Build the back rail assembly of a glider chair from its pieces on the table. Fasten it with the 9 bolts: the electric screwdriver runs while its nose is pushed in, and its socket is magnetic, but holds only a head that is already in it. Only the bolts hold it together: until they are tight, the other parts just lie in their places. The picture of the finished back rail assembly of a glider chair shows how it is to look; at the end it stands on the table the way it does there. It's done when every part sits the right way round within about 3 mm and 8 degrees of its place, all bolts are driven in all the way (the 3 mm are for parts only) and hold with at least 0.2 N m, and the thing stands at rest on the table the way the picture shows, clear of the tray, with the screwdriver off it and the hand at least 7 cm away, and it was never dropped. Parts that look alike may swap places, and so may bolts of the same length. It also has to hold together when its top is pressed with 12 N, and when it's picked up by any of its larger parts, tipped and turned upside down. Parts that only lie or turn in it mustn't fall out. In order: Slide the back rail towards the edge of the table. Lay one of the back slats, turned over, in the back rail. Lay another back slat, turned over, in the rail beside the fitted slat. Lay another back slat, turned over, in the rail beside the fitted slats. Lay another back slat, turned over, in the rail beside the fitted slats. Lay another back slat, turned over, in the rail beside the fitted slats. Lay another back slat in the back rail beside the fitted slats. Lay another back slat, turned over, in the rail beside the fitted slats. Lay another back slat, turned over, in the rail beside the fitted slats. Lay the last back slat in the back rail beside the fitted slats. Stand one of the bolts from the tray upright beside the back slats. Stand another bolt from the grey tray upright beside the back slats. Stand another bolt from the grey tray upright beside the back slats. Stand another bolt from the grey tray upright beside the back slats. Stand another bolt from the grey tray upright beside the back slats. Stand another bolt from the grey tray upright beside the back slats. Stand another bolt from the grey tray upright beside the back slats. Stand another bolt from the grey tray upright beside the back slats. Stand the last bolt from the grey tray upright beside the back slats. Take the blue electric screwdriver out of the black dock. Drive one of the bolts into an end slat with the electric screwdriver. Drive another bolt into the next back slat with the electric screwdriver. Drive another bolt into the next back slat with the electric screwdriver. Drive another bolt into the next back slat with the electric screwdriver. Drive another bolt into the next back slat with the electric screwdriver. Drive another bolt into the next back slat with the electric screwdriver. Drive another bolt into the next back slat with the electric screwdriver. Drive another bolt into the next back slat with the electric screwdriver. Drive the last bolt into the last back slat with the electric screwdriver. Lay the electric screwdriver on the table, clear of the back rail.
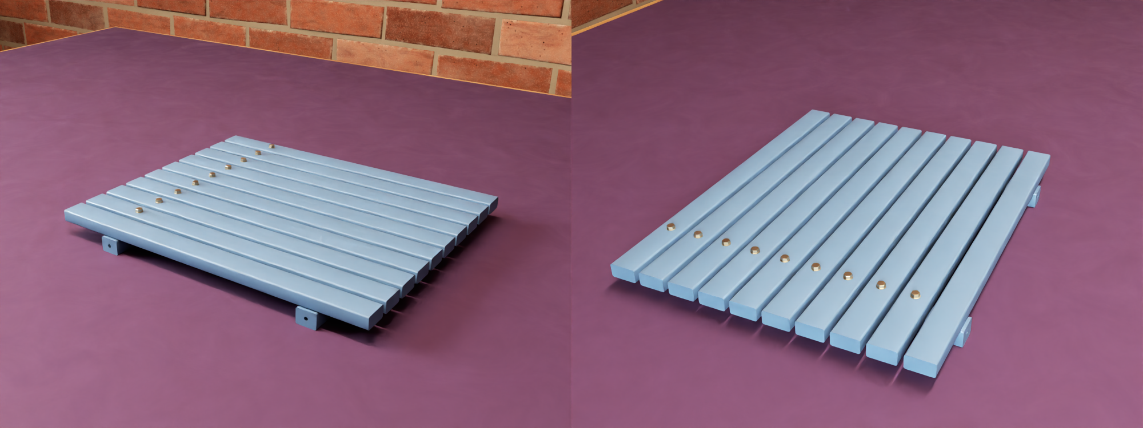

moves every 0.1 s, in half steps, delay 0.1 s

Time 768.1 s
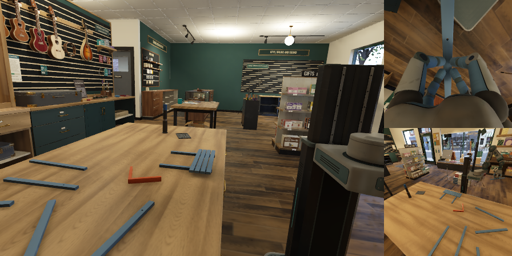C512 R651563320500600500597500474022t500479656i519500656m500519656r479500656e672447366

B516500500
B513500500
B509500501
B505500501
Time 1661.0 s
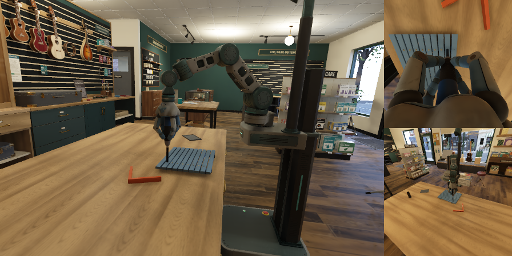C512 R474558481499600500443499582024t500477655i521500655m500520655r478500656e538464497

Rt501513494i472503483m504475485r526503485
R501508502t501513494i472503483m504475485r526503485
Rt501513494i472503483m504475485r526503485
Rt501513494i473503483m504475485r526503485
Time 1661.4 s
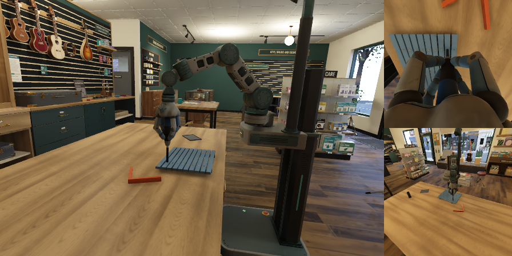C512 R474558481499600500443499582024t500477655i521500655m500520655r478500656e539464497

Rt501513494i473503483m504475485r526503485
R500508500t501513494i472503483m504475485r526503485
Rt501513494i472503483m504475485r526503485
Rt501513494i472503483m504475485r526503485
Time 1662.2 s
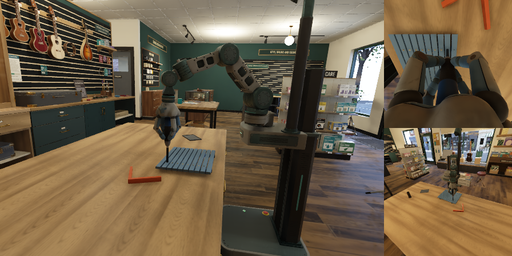C512 R474558481499600500443499582024t500477655i521500655m500520655r478500656e539464497

R500508500t501513494i472502483m504475485r526503485
Rt501513494i472502483m504475485r526503485
Rt501513494i472502483m504475485r526503485
Rt501513494i472502483m504475485r526503485
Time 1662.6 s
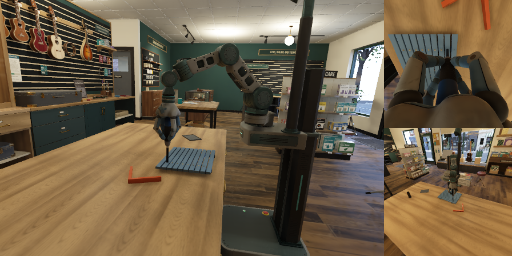C512 R474559481499600500443499582024t500477655i521500655m500520655r478500656e538464497

R500508500t501513494i472502483m504475485r526503485
Rt501513494i472502483m504475485r526503485
Rt501513494i472502483m504475485r526503485
Rt501513494i472502483m504475485r526503485
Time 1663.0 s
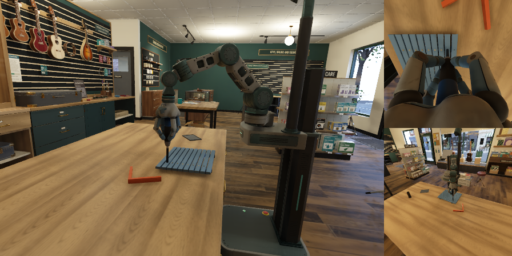C512 R474559481499600500443499582024t500477655i521500655m500521655r478500656e538465497

Rt501513494i474502484m504475485r526503485
Rt501513494i473502484m504475485r526503485
Rt501513494i472502483m504475485r526502485
Rt501513494i472502483m504475485r526502485
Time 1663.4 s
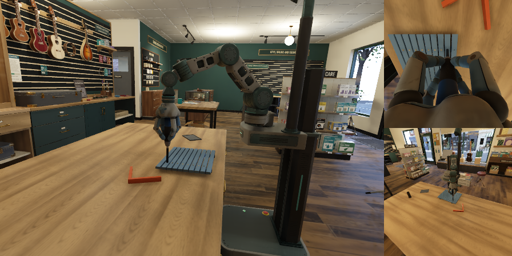C512 R474559481499600500443499582025t500477655i521500655m500521655r478500656e538465497

Rt501513494i473502484m504475485r526502485
Rt501513494i473502484m504475485r526502485
Rt501513494i473502483m504475485r526502485
R500506500t501513494i472502483m504475485r526502485
R500504500t501513494i472502483m504475485r526502485
R500498500t501513494i473502484m504475485r526502485
R500490500t501513494i473502484m504475485r526502485
R503482503t501513494i472502483m504475485r526502485
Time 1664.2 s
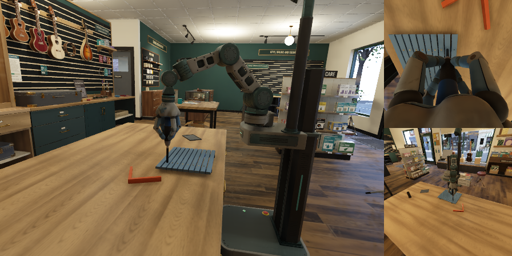C512 R474558481499600500443499583025t500477655i522500656m500521655r478500656e539464497

R511474511t501513494i471502482m504475485r526502485
R526470526t501513494i471502482m504475485r526502485
R544482548t501513494i471502482m504475485r526502485
R560490564t501513494i472502483m504475485r526502485
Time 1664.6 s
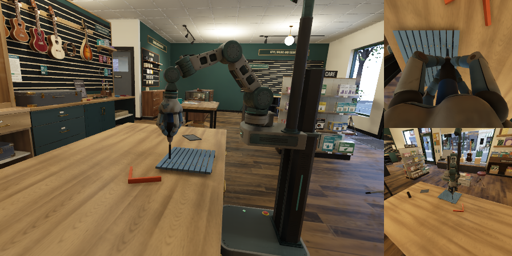C512 R479554487499600500443499582025t500477655i522500655m500521655r477500656e545459500

R568492569t501513494i472502483m504475485r526502485
R570494568t501513494i471502482m504475485r526502485
R569496571t501513494i471502482m504475485r526502485
R569496571t501513494i471502482m504475485r526502485
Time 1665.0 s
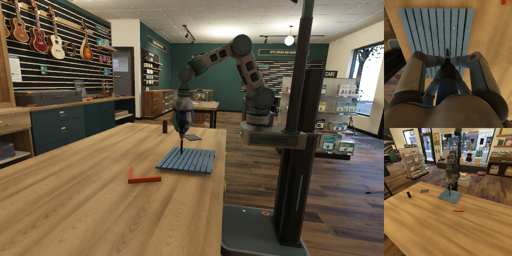C512 R494553502498600500443499582025t500477655i521500655m500521655r477500656e558452506

R569494571t501513494i472502483m504475485r526502485
R570494568t501513494i472502483m504475485r526502485
R571494570t501513494i471502482m504475485r526502485
R570494568t501513494i471502482m504475485r526502485
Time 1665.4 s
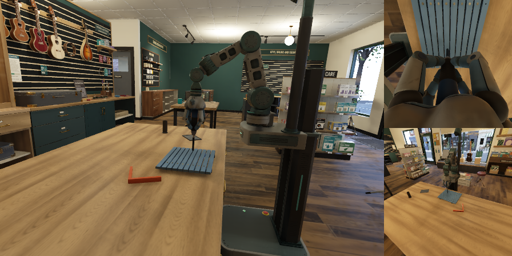C512 R509552516498600500443499582025t500477655i522500656m500521655r477500656e570448509

R568496567t501513494i471502482m504475485r526502485
R558500560t501513494i472502483m504475485r526502485
R540508542t501513494i472502483m504475485r526502485
R521514524t501513494i471502482m504475485r526502485
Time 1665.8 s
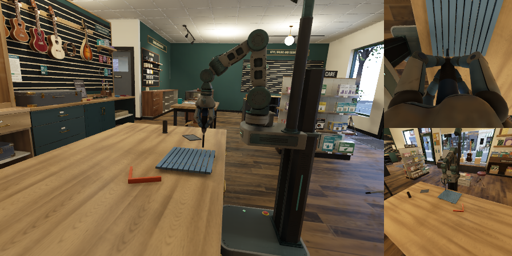C512 R521553528498600500443499582025t500477655i522500656m500521655r477500656e578446510

R507512510t501513494i471502482m504475485r526502485
R501508502t501513494i471502482m504475485r526502485
Rt501513494i472502483m504475485r526502485
Rt501513494i472502483m504475485r526502485
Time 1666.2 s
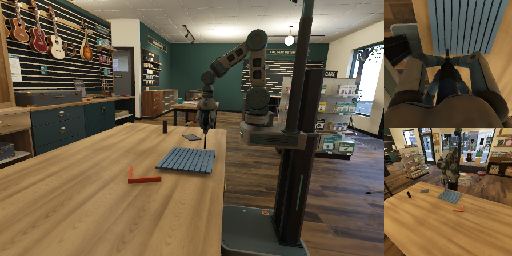C512 R522555529499600500443499582025t500477655i522500656m500521655r477500656e577446511

Rt501513494i471502482m504475485r526502485
Rt501513494i471502482m504475485r526502485
Rt501513494i471502482m504475485r526502485
Rt501513494i472502483m504475485r526502485
Rt501513494i472502483m504475485r526502485
Rt501513494i471502482m504475485r526502485
Rt501513494i471502482m504475485r526502485
Rt501513494i471502482m504475485r526502485
Rt501513494i472502483m504475485r526502485
Rt501513494i472502483m504475485r526502485
Rt501513494i471502482m504475485r526502485
Rt501513494i471502482m504475485r526502485
Rt501513494i471502482m504475485r526502485
Rt501513494i472502483m504475485r526502485
Rt501513494i472502483m504475485r526502485
Rt501513494i471502482m504475485r526502485
Rt501513494i471502482m504475485r526502485
R504502498t501513494i471502482m504475485r526502485
R507506497t501513494i472502483m504475485r526502485
R512506493t501513494i472502483m504475485r526502485
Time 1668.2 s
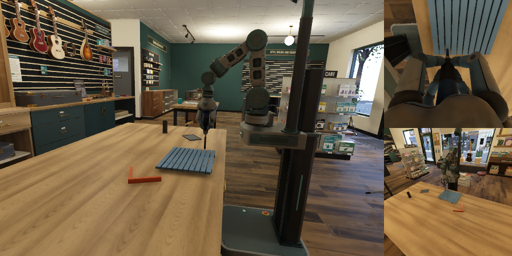C512 R523556529499600500443499582025t500477655i521500655m500521655r477500656e577446511

R512506493t501513494i471502482m504475485r526502485
R509506496t501513494i471502482m504475485r526502485
R504506498t501513494i471502482m504475485r526502485
R502506499t501513494i472502483m504475485r526502485
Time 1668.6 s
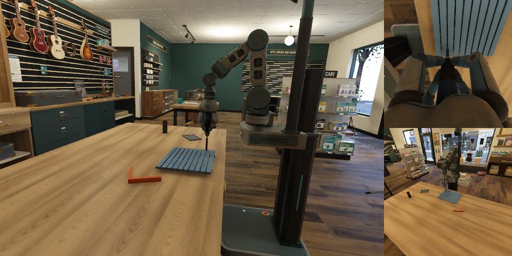C512 R525557528499600500443499582025t500477655i521500655m500521655r477500656e577446510

R500506500t501513494i472502483m504475485r526502485
R500508500t501513494i472502483m504475485r526502485
R500510500t501513494i472502483m504475485r526502485
Rt501513494i472502483m504475485r526502485
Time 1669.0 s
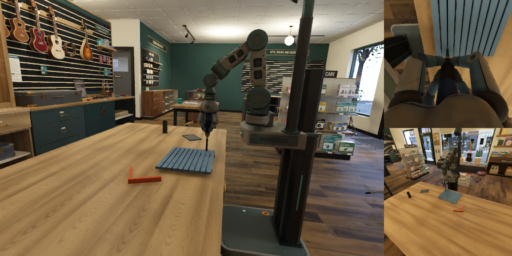C512 R525558528499600500443499582024t500477655i521500655m500520655r478500656e577446511

R502508499t501513494i472502482m504475485r526502485
Rt501513494i472502482m504475485r526502485
Rt501513494i472502483m504475485r526502485
R500504500t501513494i472502483m504475485r526502485
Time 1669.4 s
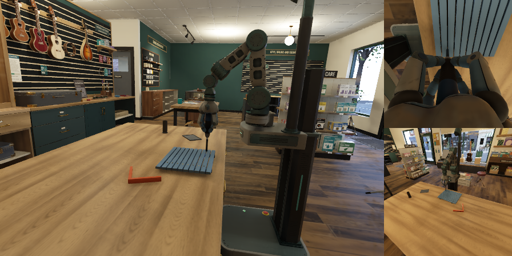C512 R525559528499600501443499582024t500477655i521500655m500520655r477500656e576446511

Rt501513494i472502483m504475485r526502485
Rt501513494i472502483m504475485r526502485
Rt501513494i472502483m504475485r526502485
Ri472502483m504475485r526502485
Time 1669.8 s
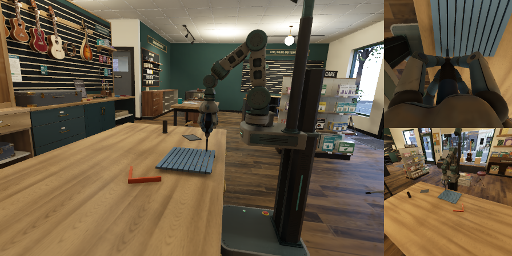C512 R525559528499600501443499582024t500477655i521500655m500520655r477500656e576446511

Ri472502483m504475485r526502485
R502502499i472502483m504476485r526502485
R500496500i472502483m504476485r526502485
R500490500i472502483m504475485r526502485
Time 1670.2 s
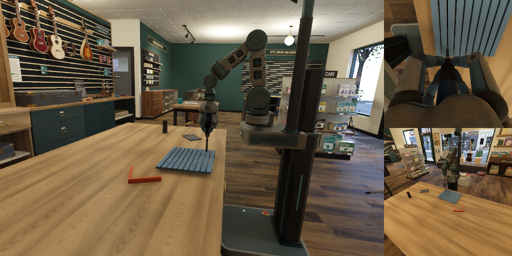C512 R525558528499600501443499582024t500477655i521500655m500521655r477500656e577446510

R500480500i472502483m504475485r526502485
R496470495i472502483m504475485r526502485
R485468485t501514494i472502483m504476486r526502485
R465476469t501514494i472502483m504476486r526502485
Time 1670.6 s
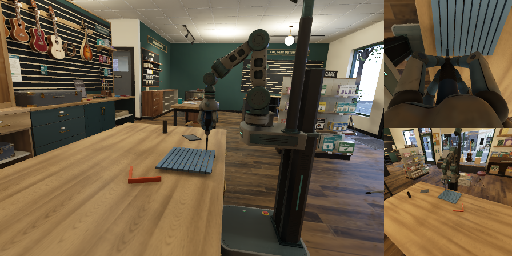C512 R524554527499600500444499583024t500477655i521500655m500521655r477500656e580446509

R444486454i472502483m504475486r526502485
R428492444t501513493i472502482m504475485r526502485e452512494
R422492440t501513493i472502482m504475485r526502485
R422492440i472502483m504475485r526502485
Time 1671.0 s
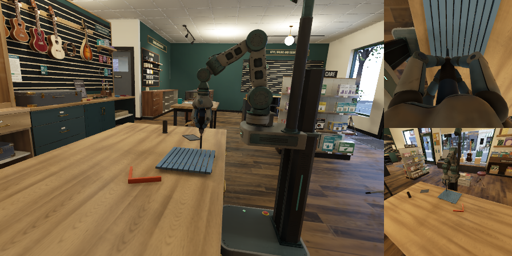C512 R511551517500600501444499583024t500477655i521500655m500521655r477500656e570448508

R419492443t501513494i472502483m504475485r526502485
R421492442t501513494i472502483m504475485r526502485
R423494437t501513494i472502483m504475485r526502485
R426496438t501513494i472502483m504475485r526502485
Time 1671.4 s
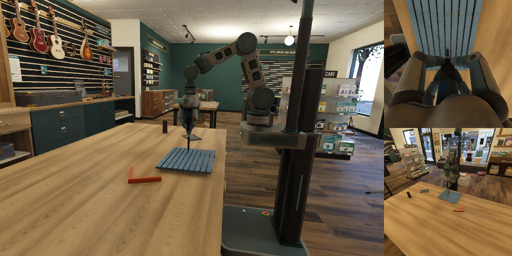C512 R493550502500600501444499583024t500477655i521500655m500521655r477500656e557452506

R427494440t501513494i472502483m504475485r526502485
R426492442t501513494i472502483m504475485r526502485
R426492442t501513494i472502483m504475485r526502485
R432496446t501513494i472502483m504475485r526502485
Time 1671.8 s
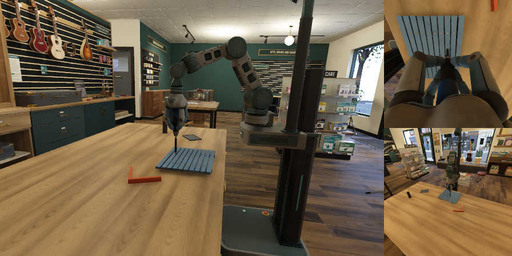C512 R479549491500600501444499583024t500477655i521500655m500521655r477500656e543459502

R442500455t501513494i472502483m504475485r526502485
R459504470t501513494i472502483m504475485r526502485
R479506485t501513494i472502483m504475485r526502485
R494504496t501513494i472502483m504475485r526502485
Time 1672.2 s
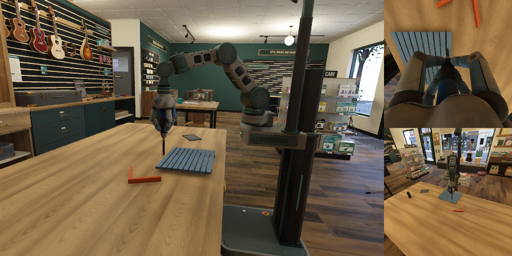C512 R467550482500600501444499583024t500477655i521500655m500521655r477500656e535465499

Rt501513494i472502483m504475485r526502485
Rt501513494i472502483m504475485r526502485
Rt501513494i472502483m504475485r526502485
R501498502t501513494i472502483m504475485r526502485
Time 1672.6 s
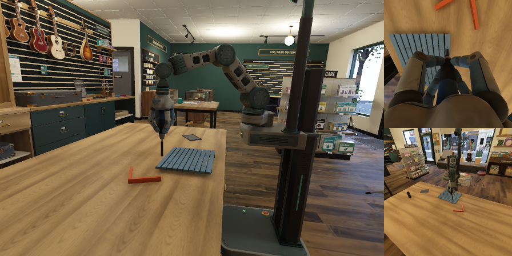C512 R467550482499600500444499583024t500477655i521500655m500521655r477500656e535465499

Rt501513494i472502483m504475485r526502485
Rt501513494i472502483m504475485r526502485
Rt501513494i472502483m504475485r526502485
Rt501513494i472502483m504475485r526502485
Rt501513494i472502483m504475485r526502485
Rt501513494i472502483m504475485r526502485
Rt501513494i472502483m504475485r526502485
Rt501513494i472502483m504475485r526502485
Rt501513494i472502483m504475485r526502485
Rt501513494i472502483m504475485r526502485
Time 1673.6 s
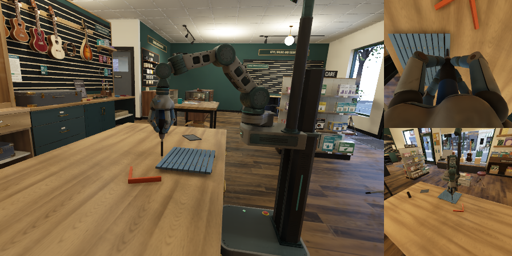C512 R467550482499600500444499583024t500477655i521500655m500521655r477500656e535465499

Rt501513494i472502483m504475485r526502485
Rt501513494i472502483m504475485r526502485
Rt501513494i472502483m504475485r526502485
Rt501513494i472502483m504475485r526502485
Rt501513494i472502483m504475485r526502485
Rt501513494i472502483m504475485r526502485
Rt501513494i472502483m504475485r526502485
R500498500t501513494i472502483m504475485r526502485
R498502501t501513494i472502483m504475485r526502485
R499504503t501513494i472502483m504475485r526502485
R499508503t501513494i472502483m504475485r526502485
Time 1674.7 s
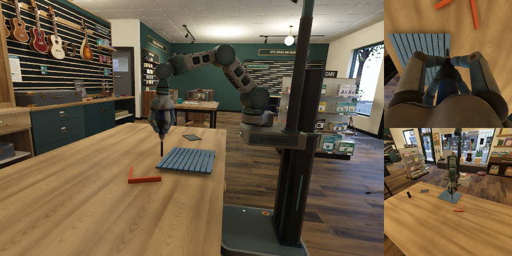C512 R467551482499600500443499582024t500477655i521500655m500521655r477500656e535465499

R501508502t501513494i472502483m504475485r526502485
R501508502t501513494i472502483m504475485r526502485
Rt501513494i472502483m504475485r526502485
Rt501513494i472502483m504475485r526502485
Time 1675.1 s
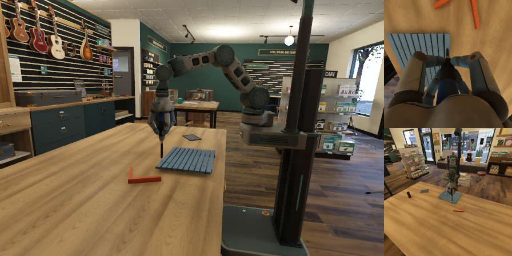C512 R467553483499600500444499583024t500477655i521500655m500521655r477500656e534465499

Rt501513494i472502483m504475485r526502485
Rt501513494i472502483m504475485r526502485
Rt501513494i472502483m504475485r526502485
Rt501513494i472502483m504475485r526502485
Rt501513494i472502483m504475485r526502485
Rt501513494i472502483m504475485r526502485
Rt501513494i472502483m504475485r526502485
Rt501513494i472502483m504475485r526502485
R500500500t501513494i472502483m504475485r526502485
R503500501t501513494i472502483m504475485r526502485
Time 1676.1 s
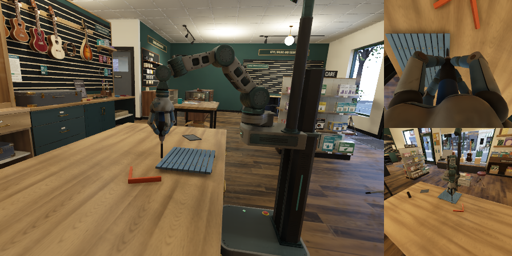C512 R467553483499600500444499583024t500477655i521500655m500521655r477500656e534466499

R503502501t501513494i472502483m504475485r526502485
R501504502t501513494i472502483m504475485r526502485
Rt501513494i472502483m504475485r526502485
Rt501513494i472502483m504475485r526502485
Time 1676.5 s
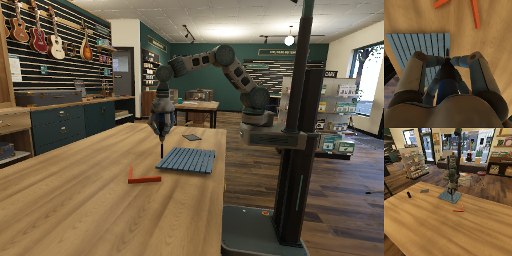C512 R467554483499600500443499582024t500477655i521500655m500520655r477500656e534465499

Rt501513494i472502483m504475485r526502485
Rt501513494i472502483m504475485r526502485
Rt501513494i472502483m503475485r526502485
Rt501513494i472502483m503475485r526502485
Rt501513494i472502483m503475485r526502485
Rt501513494i472502483m503475485r526502485
Rt501513494i472502483m503475485r527502485
R500500500t501513494i472502483m503475485r527502485
R500496500t501513494i472502483m503475485r526502485
R500494500t501513494i472502483m503475485r527502485
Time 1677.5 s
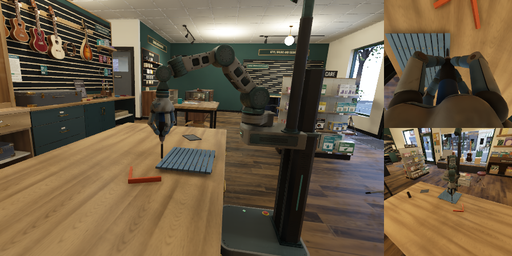C512 R467554483499600500443499583024t500477655i521500655m500521655r477500656e534465499

R502494499t501513494i472502483m503475485r527502485
R502498499t501513494i472502483m503475485r527502485
R500504500t501513494i472502483m503475485r527502485
R500506500t501513494i472502483m503475485r527502485
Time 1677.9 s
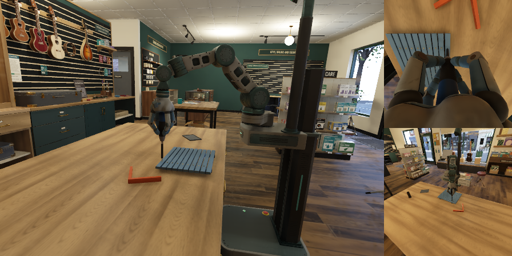C512 R467554483499600500443499583024t500477655i521500655m500520655r477500656e534465499

Rt501513494i472502483m503475485r527502485
Rt501513494i472502483m503475485r527502485
Rt501513494i472502483m503475485r527502485
Rt501513494i472502483m503475485r527502485
Rt501513494i472502483m503475485r527502485
Rt501513494i472502483m503475485r527502485
Rt501513494i472502483m503475485r527502485
Rt501513494i472502483m503475485r527502485
R500500500t501513494i472502483m503475485r527502485
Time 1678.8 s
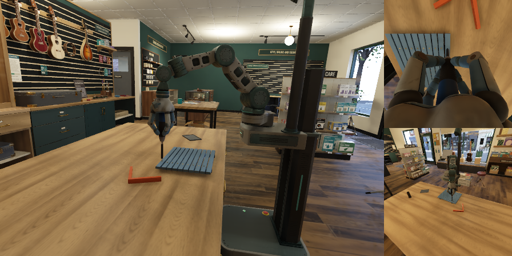C512 R467554483499600500444499583024t500477655i521500655m500520655r477500656e534465499

R500496500t501513494i472502483m503475485r527502485
R500494500t501513494i472502483m503475485r527502485
Ri472502483m503475485r527502485
R501498502i472502483m503475485r527502484
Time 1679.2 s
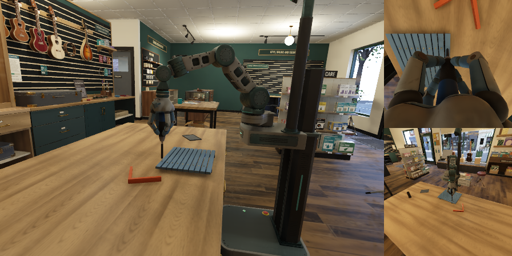C512 R467553483499600500443499583024t500477655i521500655m500521655r477500656e534465499

R501504502i472502483m503475485r527502484e500508496
R501506502i472502484m503475485r527502485
Ri472502484m503475485r527502485
Ri472502483m503475485r527502484
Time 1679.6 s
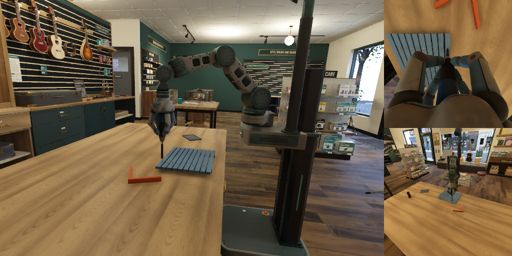C512 R467554483499600500444499583024t500477655i522500656m500521655r478500656e535466499

Ri472502483m503475485r527502485
Ri472502483m503475485r527502485
Ri472502483m503475485r527502485
Ri472502483m503475485r527502484
Ri472502483m503475485r527502484
Ri472502483m503475485r527502485
R500502500i472502483m503475485r527502485
R500500500i472502483m503475485r527502484
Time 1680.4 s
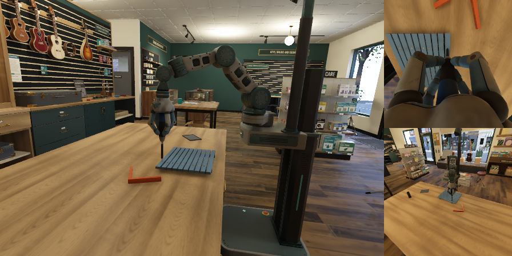C512 R467554483499600500444499583024t500477655i522500656m500520655r478500656e535466499

R500496500i472502483m503475485r527502484
R499496498i472502483m503475485r527502484
Ri472502483m503475485r527502484
R500502500i472502483m503475485r527502484
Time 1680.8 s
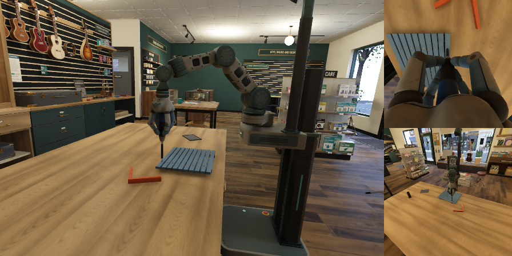C512 R467553483499600500444499583024t500477655i522500656m500521655r478500656e535466499

R500506500i472502483m503475485r527502484
Ri472502483m503475485r527502484
Ri472502483m503475485r527502484
Ri472502483m503475485r527502484
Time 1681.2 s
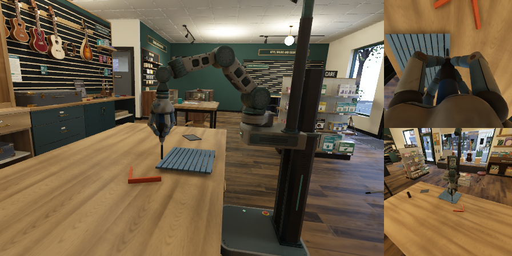C512 R467555482499600500444499583024t500477655i522500656m500521655r478500656e534467499

Ri472502483m503475485r527502484
Ri472502483m503475485r527502484
Ri472502483m503475485r527502484
Ri472502483m503475485r527502484
Ri472502483m503475485r527502484
Ri472502483m503475485r527502484
Ri472502483m503475485r527502484
R501500502i472502483m503475485r527502484
R501502502i472502483m503475485r527502484
R501504502i472502483m503475485r527502484
R502504499i472502483m503475485r527502484
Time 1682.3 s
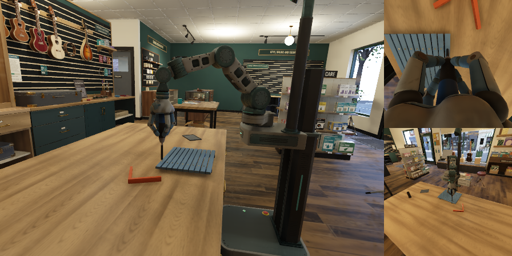C512 R467555483499600500443499582024t500477655i522500656m500521655r478500656e534467499

R502502499i472502483m503475485r527502484
R502502499i472502483m503475485r527502484
Ri472502483m503475485r527502484
R501502502i472502483m503475485r527502484
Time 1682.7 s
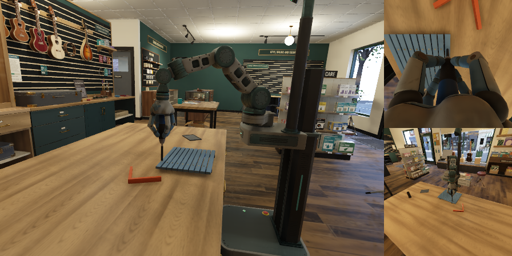C512 R467556482499600500443499582024t500477655i522500656m500520655r478500656e534467498

Ri472502483m503475485r527502484
R499502503i472502483m503475485r527502484
Ri472502483m503475485r527502484
Ri472502483m503475485r527502484
R503504501i472502483m503475485r527502484
R504504500i472502483m503475485r527502484
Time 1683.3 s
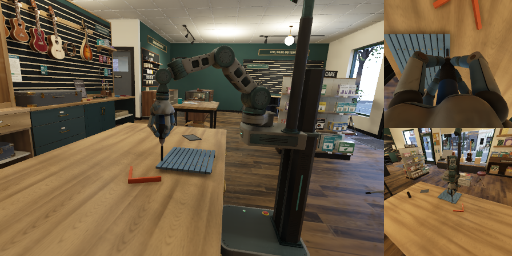C512 R467556483499600500443499582024t500477655i522500656m500520655r478500656e534467499

Ri472502483m503475485r527502484
Ri472502483m503475485r527502484
Ri472502483m503475485r527502484
R501504502i472502483m503475485r527502484
R501506502i472502483m503475485r527502484
R500508500i472502483m503475485r527502484
